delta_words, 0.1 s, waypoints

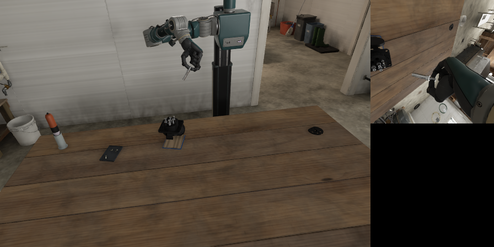R -2 373 988, -19 55 -81, 85 51 15, 0, tips 18 36 106, 19 56 107, 7 45 63, -10 43 56, -22 42 51. Base. Camera 761, -3 56 83, 100 6 0

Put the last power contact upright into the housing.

R right 1 up 1 away 1 tipaway 0t501505498i501494497m500500500r500500500l501500501 B493453499
